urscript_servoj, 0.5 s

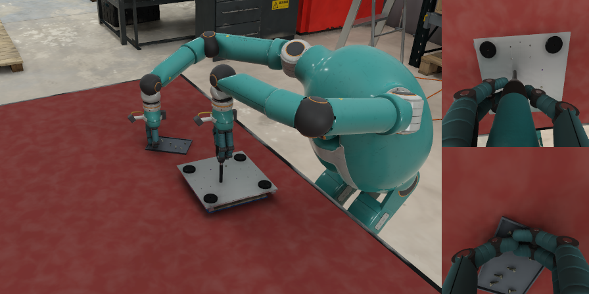R joints 91 79 -71 84 -88 78 -51, 561 -387 5, 0 0 -100, -21 -98 0, 0, tips 0 -5 128, 12 5 129, -12 3 129. L joints 127 36 -79 89 -78 89 -21, 486 -37 151, 0 0 -100, -18 -98 0, 22, tips 0 20 145, 12 -19 146, -12 -20 146. Torso joints 370. Base. Camera 1090 1040 913, -42 -75 -52, -88 48 2
servoj([1.5865, 1.3763, -1.2427, 1.4661, -1.5317, 1.3548, -0.8920]) # right
rq_move(255) # right
set_thumb([0.000, -0.005, 0.128]) # right
set_index([0.012, 0.005, 0.129]) # right
set_middle([-0.012, 0.003, 0.129]) # right
servoj([2.2127, 0.6361, -1.3821, 1.5515, -1.3550, 1.5527, -0.3592]) # left
rq_move(211) # left
set_thumb([0.000, 0.020, 0.145]) # left
set_index([0.012, -0.019, 0.146]) # left
set_middle([-0.012, -0.020, 0.146]) # left
set_torso([0.370])
set_base([0.000, 0.000, 0.0000])

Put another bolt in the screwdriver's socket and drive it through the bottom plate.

servoj([1.5984, 1.3855, -1.2359, 1.4722, -1.5241, 1.3713, -0.8920]) # right
set_thumb([0.000, -0.004, 0.128]) # right
set_index([0.012, 0.004, 0.129]) # right
servoj([2.2057, 0.6337, -1.3861, 1.5513, -1.3586, 1.5470, -0.3600]) # left
rq_move(241) # left
set_thumb([0.000, -0.013, 0.127]) # left
set_index([0.012, 0.005, 0.135]) # left
set_middle([-0.012, 0.007, 0.134]) # left
set_base([0.000, 0.000, -0.0001])
